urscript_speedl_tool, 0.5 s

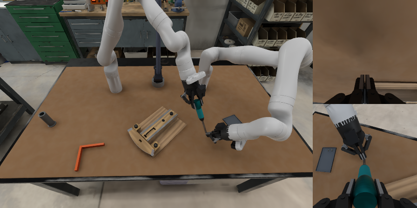R 207 540 468, 38 84 -38, -87 19 -46, 34. L 301 705 381, -41 83 38, -67 0 -74, 2. Camera 772, 0 76 65, 100 0 0

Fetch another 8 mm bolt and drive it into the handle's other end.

speedl(in_tool([0.001, 0.001, 0.001, -0.03, -0.01, 0.86]), a=5) # right
rq_move(255) # right
speedl(in_tool([-0.001, 0.001, -0.001, 0.01, 0.04, 0.00]), a=5) # left
rq_move(255) # left
